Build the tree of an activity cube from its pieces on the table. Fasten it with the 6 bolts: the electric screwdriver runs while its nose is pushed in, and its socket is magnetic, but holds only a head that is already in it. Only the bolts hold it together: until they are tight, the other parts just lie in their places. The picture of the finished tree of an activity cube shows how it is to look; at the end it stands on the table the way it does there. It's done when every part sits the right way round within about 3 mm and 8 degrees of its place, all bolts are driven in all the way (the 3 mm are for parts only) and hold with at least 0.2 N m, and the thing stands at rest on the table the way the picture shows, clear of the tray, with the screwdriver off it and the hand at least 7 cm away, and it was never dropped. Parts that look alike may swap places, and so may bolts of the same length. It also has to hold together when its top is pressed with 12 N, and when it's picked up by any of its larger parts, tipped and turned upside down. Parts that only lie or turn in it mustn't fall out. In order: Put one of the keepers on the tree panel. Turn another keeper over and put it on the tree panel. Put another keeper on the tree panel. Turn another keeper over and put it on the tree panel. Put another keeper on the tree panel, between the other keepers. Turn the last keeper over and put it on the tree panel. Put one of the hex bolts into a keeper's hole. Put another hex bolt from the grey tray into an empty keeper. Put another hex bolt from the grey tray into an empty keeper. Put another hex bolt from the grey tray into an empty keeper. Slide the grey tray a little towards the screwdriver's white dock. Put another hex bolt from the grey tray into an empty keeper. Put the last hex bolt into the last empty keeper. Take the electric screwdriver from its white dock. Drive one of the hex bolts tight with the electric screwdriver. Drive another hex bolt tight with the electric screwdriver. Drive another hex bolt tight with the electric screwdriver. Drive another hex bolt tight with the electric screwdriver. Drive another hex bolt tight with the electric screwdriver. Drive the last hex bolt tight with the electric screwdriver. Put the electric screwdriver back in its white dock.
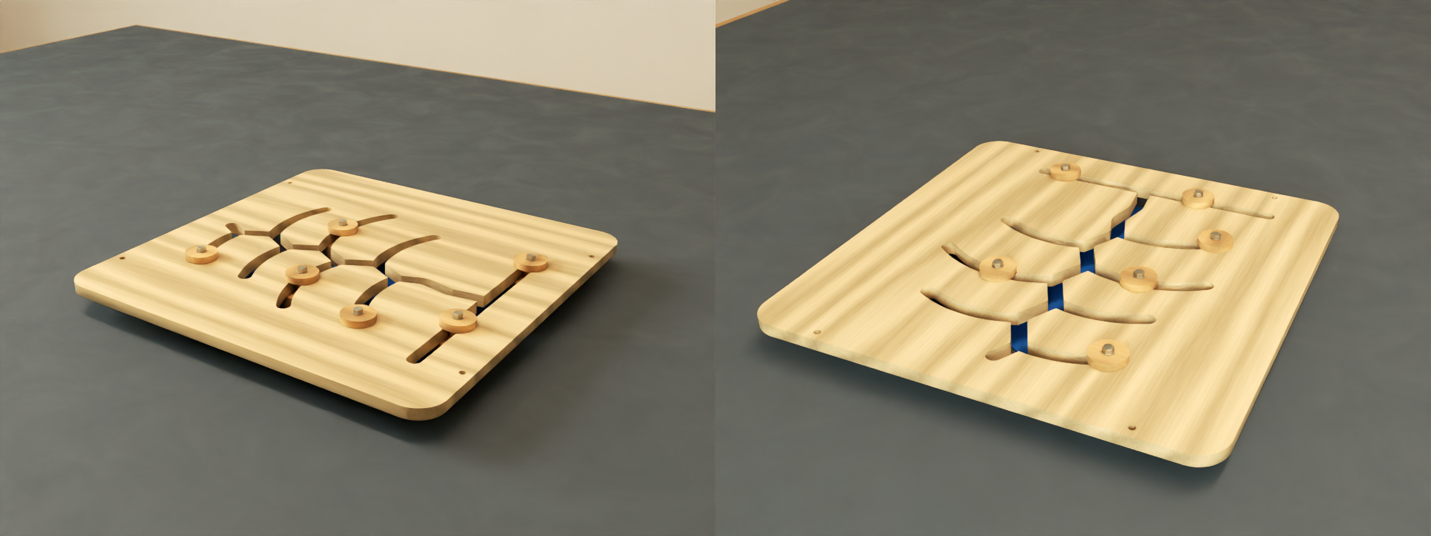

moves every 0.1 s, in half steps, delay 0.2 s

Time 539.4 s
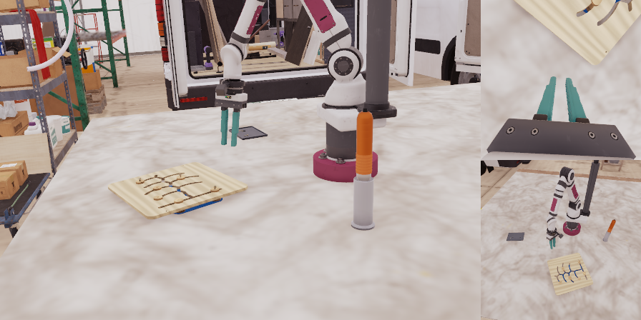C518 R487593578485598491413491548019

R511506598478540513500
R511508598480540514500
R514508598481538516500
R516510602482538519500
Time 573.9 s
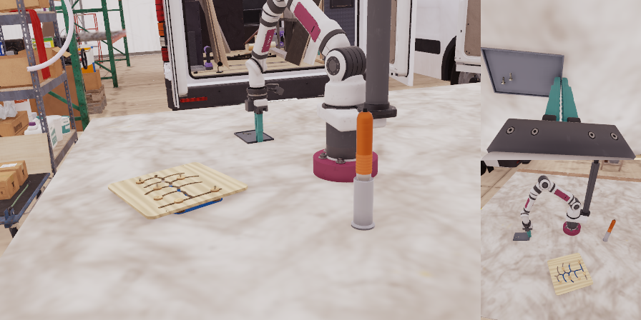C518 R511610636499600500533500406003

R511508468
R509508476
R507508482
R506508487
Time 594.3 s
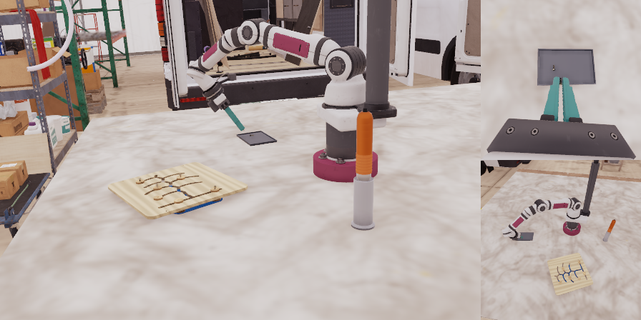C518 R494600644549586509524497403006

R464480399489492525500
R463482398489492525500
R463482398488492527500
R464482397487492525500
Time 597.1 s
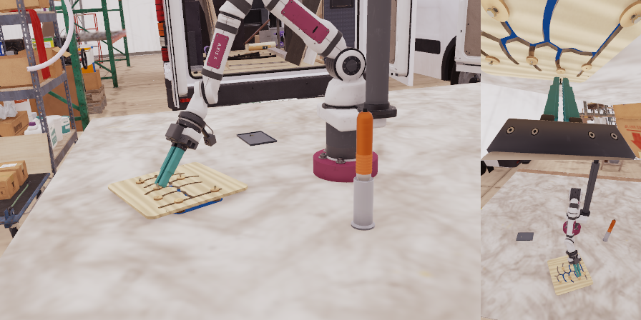C518 R447598509454575452568495426006

hold
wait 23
R500502500
R500506500
R500506500
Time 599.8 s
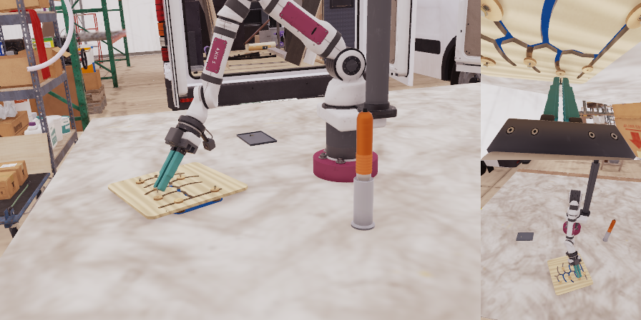C518 R447599509454574451568495427006

R500506500
R499506502
R499506502
R498506499
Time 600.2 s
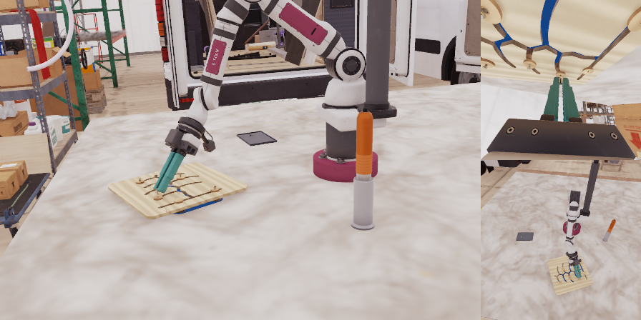C518 R447601509454574451568495427006

R498504499
R500504500
R500506500
R500506500
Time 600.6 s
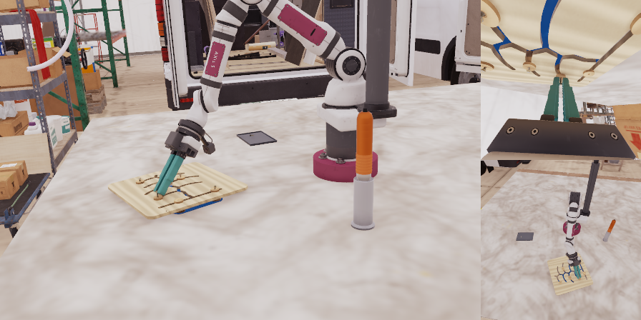C518 R447602509454574451568495427006

R500506500
R500500500
hold
hold
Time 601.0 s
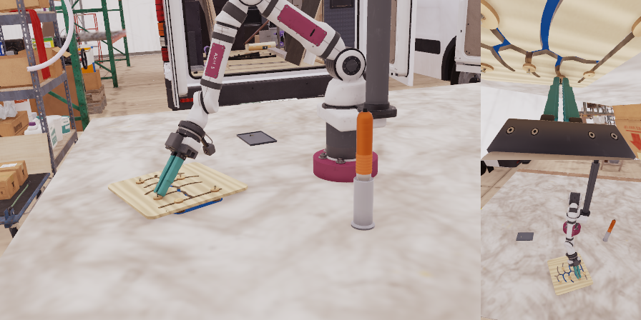C518 R447602509453574451568495427006

hold
hold
hold
hold
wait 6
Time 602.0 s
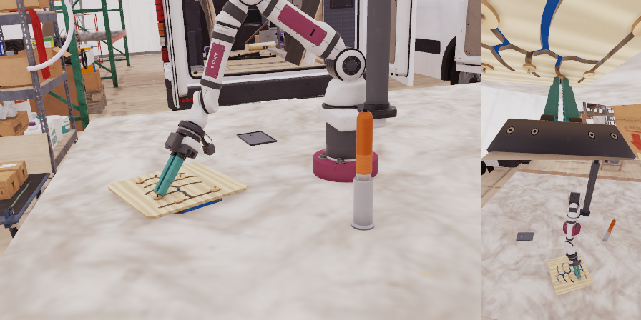C518 R447602509454574451568495427006

hold
hold
hold
hold
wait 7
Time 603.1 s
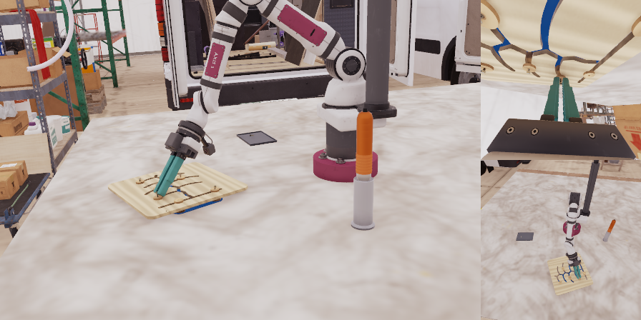C518 R447602509454574451568495427006

hold
hold
hold
hold
hold
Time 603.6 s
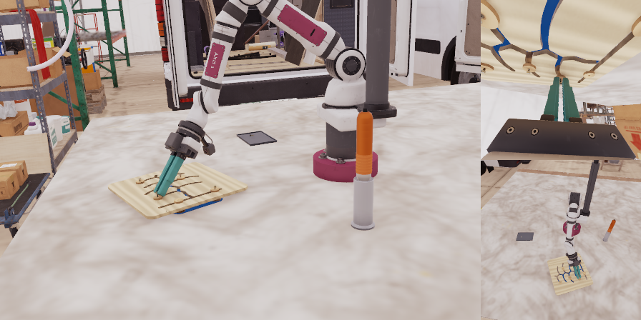C518 R447602509454574451568495427006

hold
hold
hold
hold
hold
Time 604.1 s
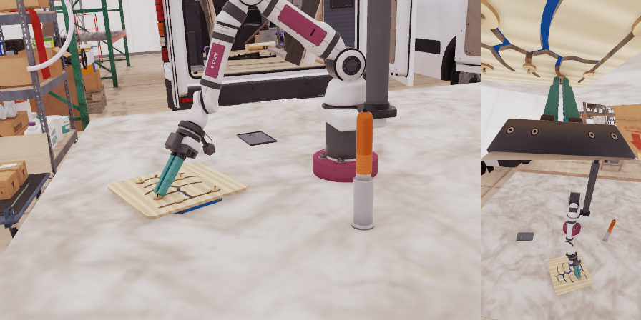C518 R447602509454574451568495427006

hold
hold
hold
hold
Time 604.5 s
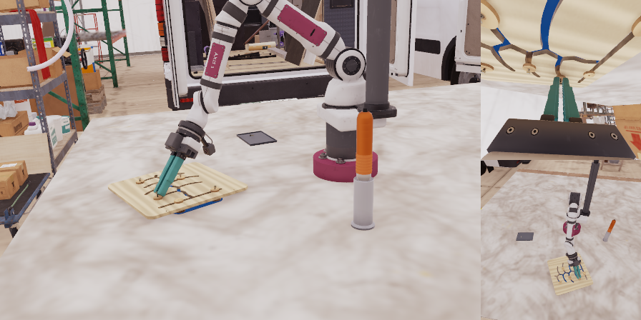C518 R447602509454574451568495427006

hold
hold
hold
hold
hold
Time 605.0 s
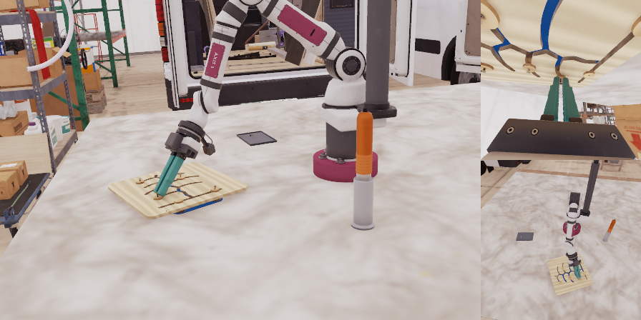C518 R447602509454574451568495427006

hold
hold
hold
hold
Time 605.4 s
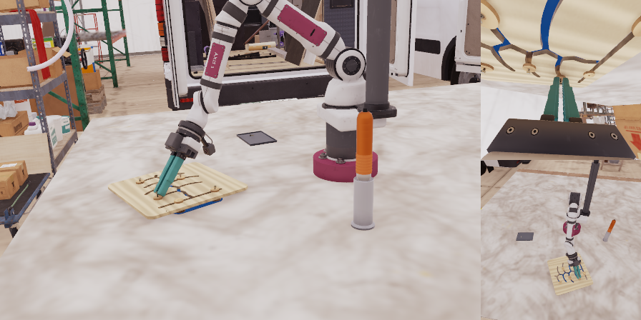C518 R447602509454574451568495427006

hold
hold
hold
hold
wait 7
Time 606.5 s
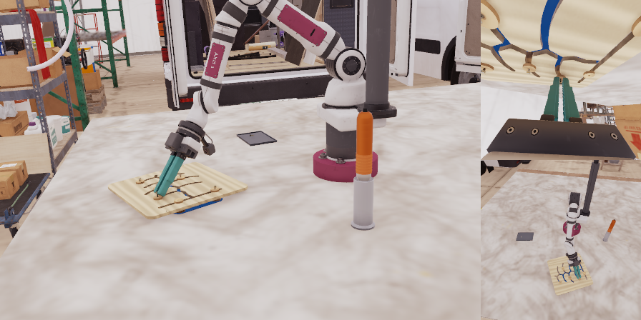C518 R447602509454574451568495427006

hold
hold
hold
hold
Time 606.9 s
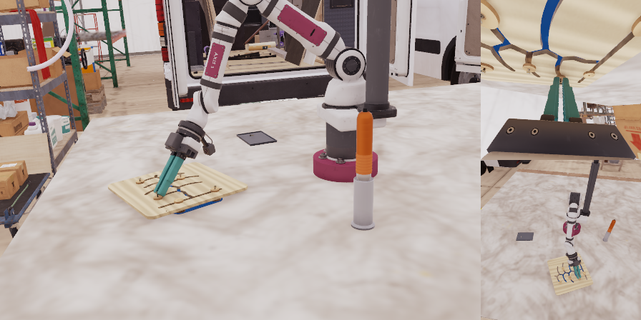C518 R447602509454574451568495427006

hold
hold
hold
hold
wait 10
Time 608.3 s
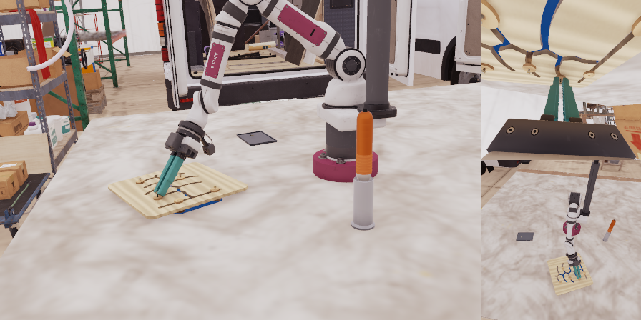C518 R447602509454574451568495427006

hold
hold
hold
hold
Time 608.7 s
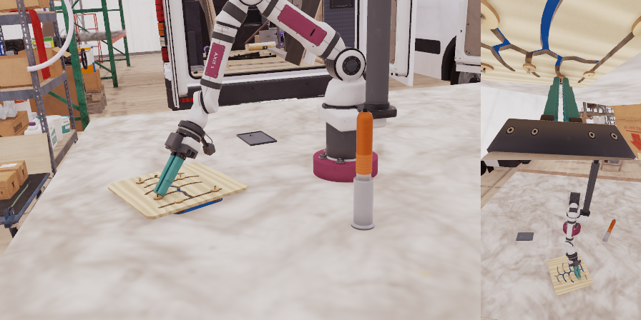C518 R447602509454574451568495427006

hold
hold
hold
hold
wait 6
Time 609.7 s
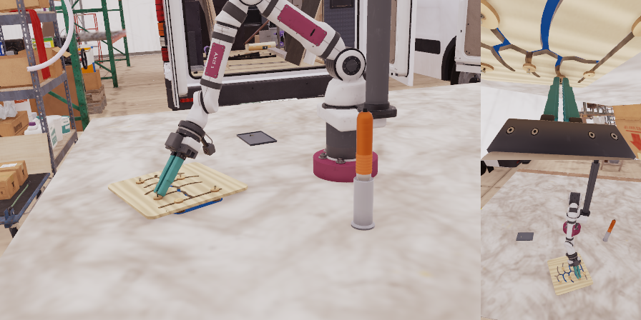C518 R447602509454574451568495427006

hold
hold
hold
hold
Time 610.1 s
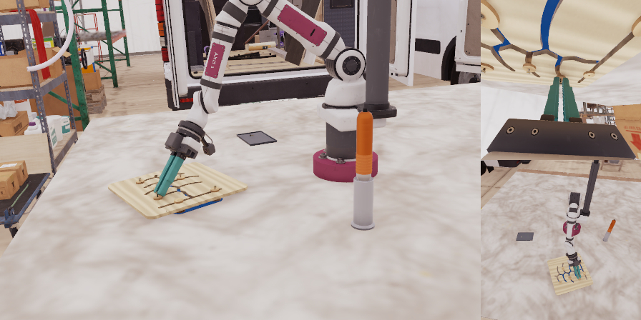C518 R447602509454574451568495427006

hold
hold
hold
hold
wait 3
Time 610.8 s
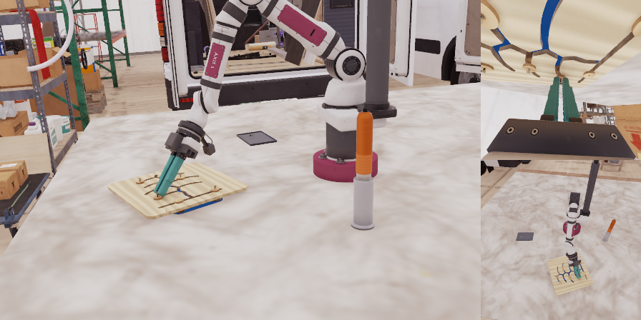C518 R447602509454574451568495427006

hold
hold
hold
hold
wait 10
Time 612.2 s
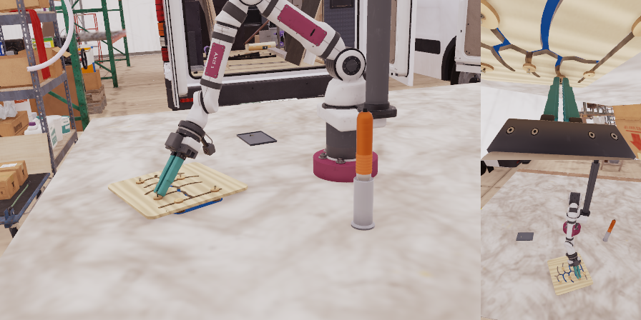C518 R447602509454574451568495427006

hold
hold
hold
hold
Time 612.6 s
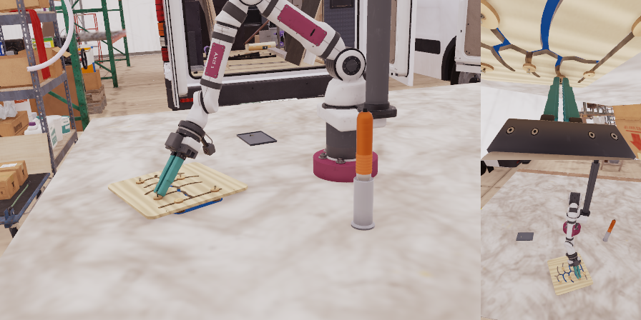C518 R447602509454574451568495427006

hold
hold
hold
hold
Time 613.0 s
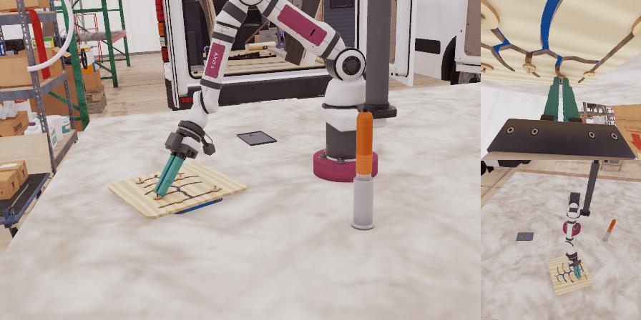C518 R447602509454574451568495427006

hold
hold
hold
R500500500500500500507
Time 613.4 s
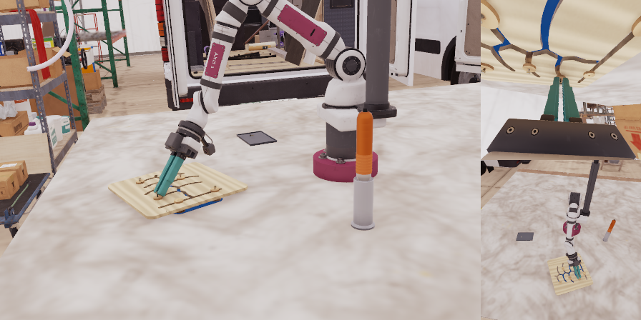C518 R447602509454574451568495427006

hold
hold
hold
hold
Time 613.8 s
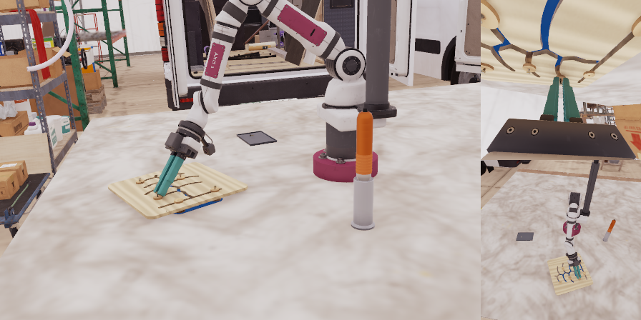C518 R447602509454574451568495427013

R503492503
R504484508500500497500
R508478522504502493500
R516474537508504491500
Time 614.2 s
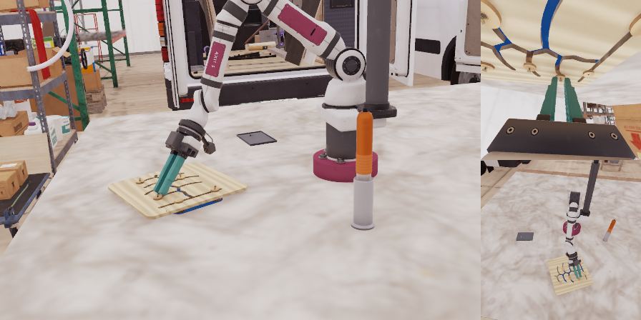C518 R447601510454574451568494427013

R520474554510504488500
R521476565513504485506
R525482573515506482500
R528488576517508480500
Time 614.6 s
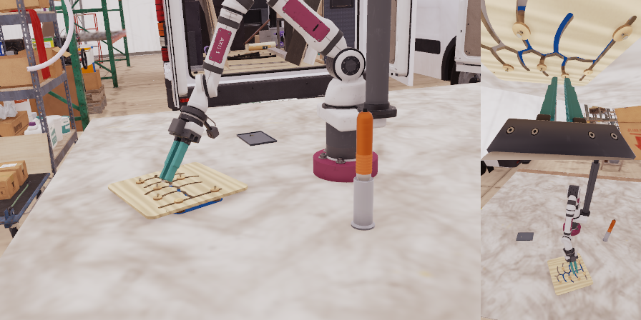C518 R451595520460581458565493425013

R528494579517506480500
R530498580517506480500
R533498585518508479500
R536498591521508476500
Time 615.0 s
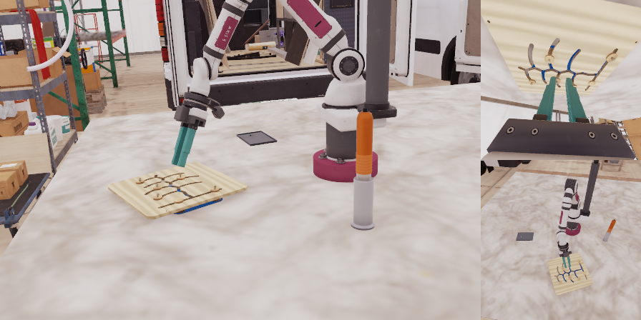C518 R457593537470590469561493421019

R538500598520508473500
R539500603522508471500
R542502606522508471500
R543502607522510471500
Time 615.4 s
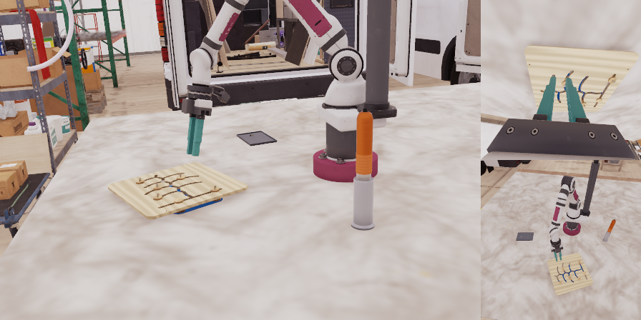C518 R465592558487598484555494417019

R543502607521510468500
R543502607521508468500
R542504606520508470500
R540508607520508470500
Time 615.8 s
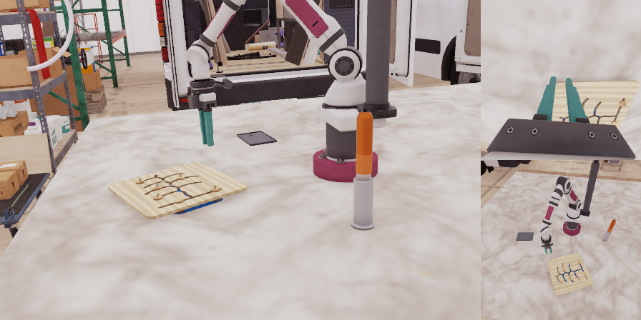C518 R474593580507600497548494412019

R540508607520508470500
R542508609519506469500
R542508609519506469500
R542508606519506469500
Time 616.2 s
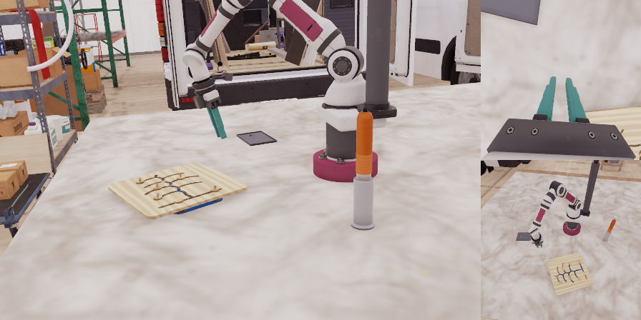C518 R483594603529595508542495409019

R543510604517506467500
R543514604516506469500
R540516602516506469500
R537516596516506469500
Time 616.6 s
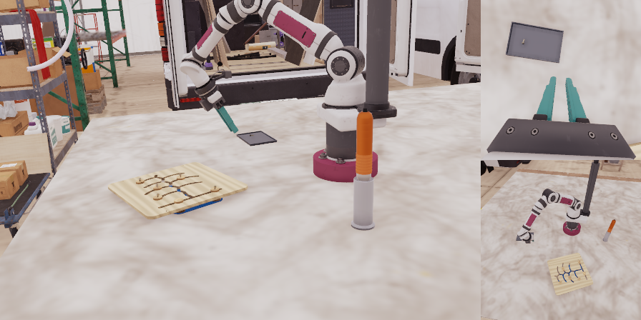C518 R492596626550585516536496407019

R532518590515506473500
R530522580512504476500
R527522567511502478500
R525520555508502481500
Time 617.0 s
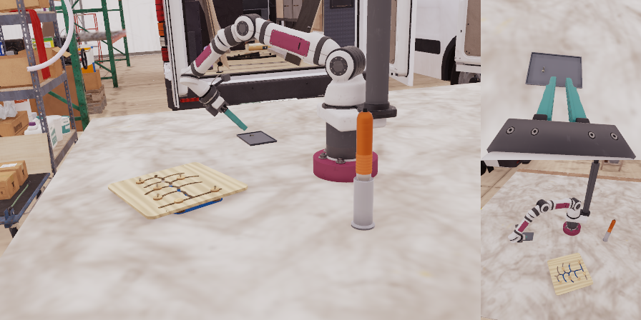C518 R499600645567571520530498405019

R519520542506502487500
R511520530505500491500
R506518518
R504514508
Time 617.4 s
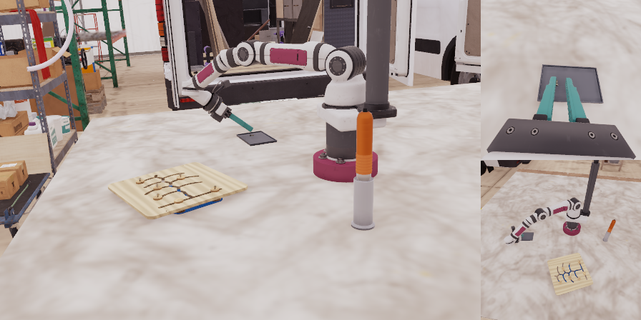C518 R503604655575563521528499404019

R500508503501500498500
hold
hold
hold
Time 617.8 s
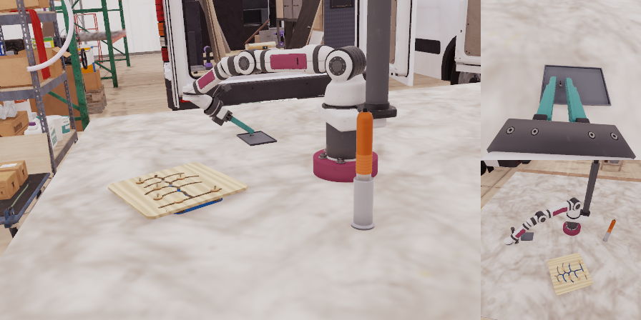C518 R504606656576562521528499404019

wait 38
R500500500500500500494
hold
hold
R500502500
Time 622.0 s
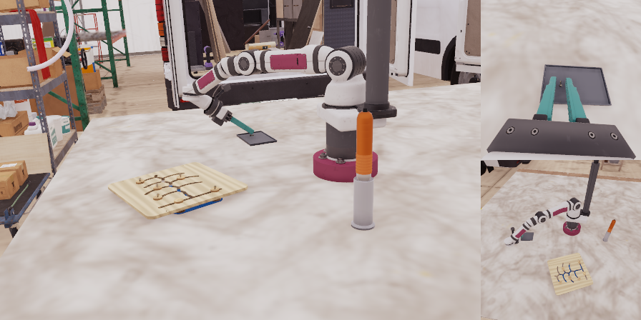C518 R504606656576562522528499404013

R500504500
R500506500
hold
R500504500
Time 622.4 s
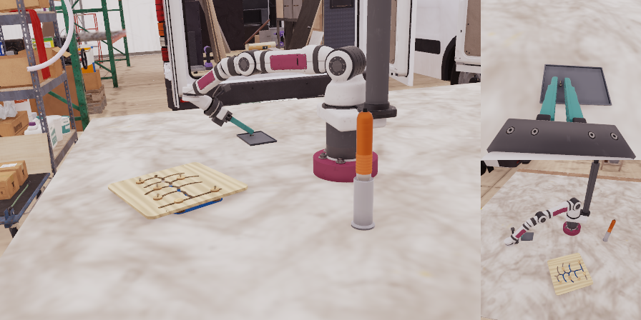C518 R504607656576562522528499404013

R500504500
R500504500
hold
R500504500
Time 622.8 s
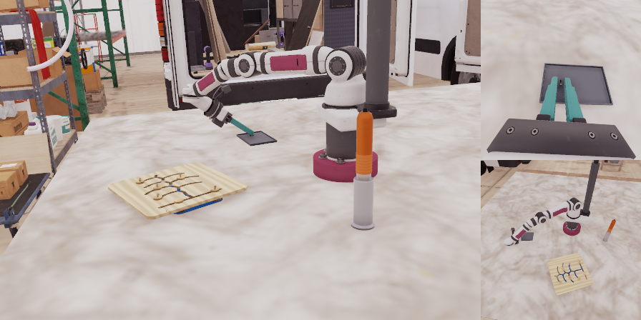C518 R504608656576562522528499404013

R500504500
R500504500
hold
R500504500
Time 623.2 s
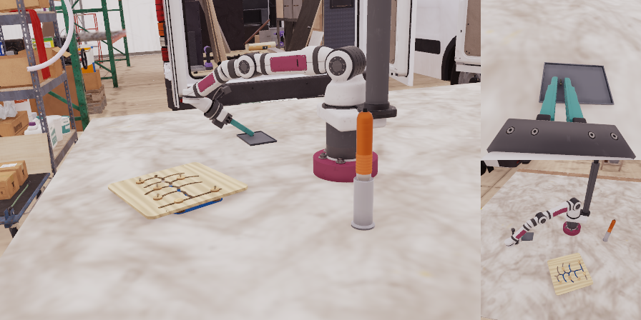C518 R504608656576562522528499404013

hold
R500500500
hold
hold
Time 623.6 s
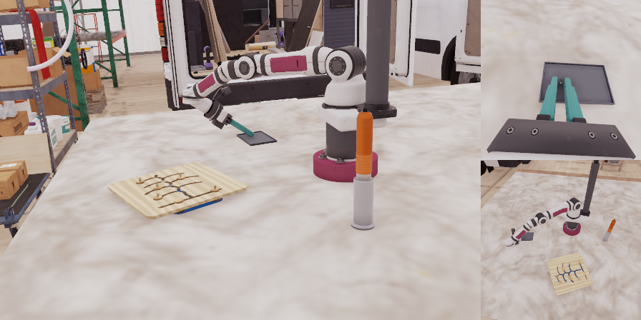C518 R504609656576562522528499404013

hold
hold
R500500500500500500496
hold
R500500500500500500496
R500500500500500500497
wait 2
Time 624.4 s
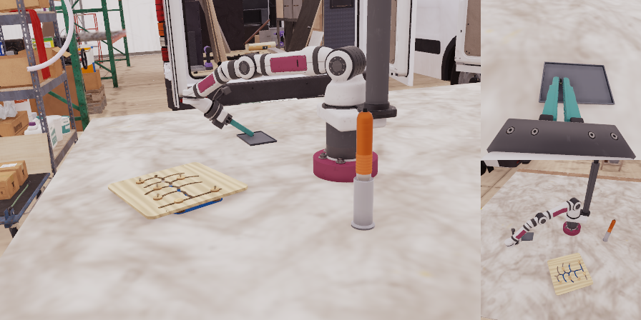C518 R504609656576562522528499404006

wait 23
R500496500
R500488497
R498480487500500503500
R494474476498498506500
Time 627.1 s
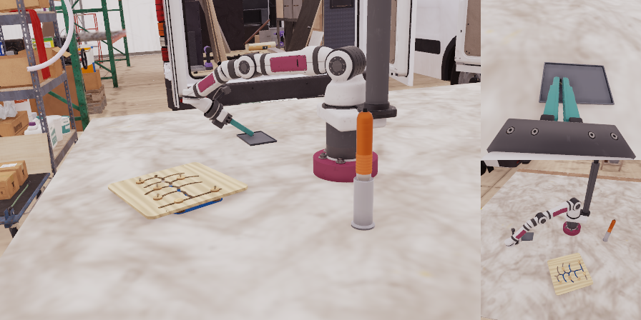C518 R504608655576562522528499404006

R488472458497496510500
R482472440494494516500
R478472424492492519500
R475472411490490521500
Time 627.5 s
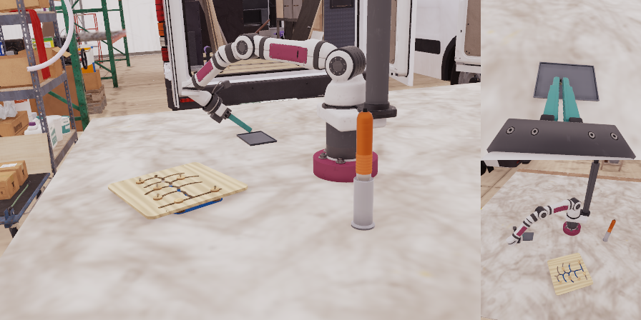C518 R501602647570568523532500405006

R472472403488490524500
R469476400488490524500
R469478398488488524500
R470478396485488524500
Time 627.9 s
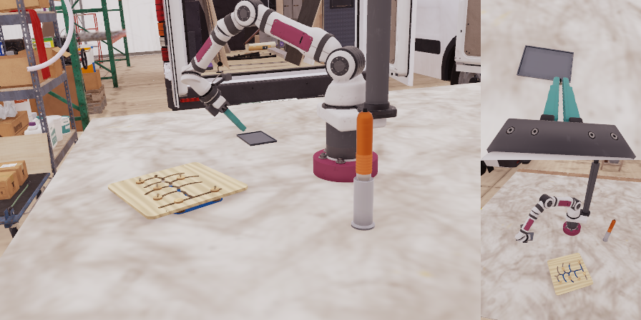C518 R495596627555580524540500408006

R471480395483490523500
R471484395483490523500
R470486396483488523500
R468488395483488523500
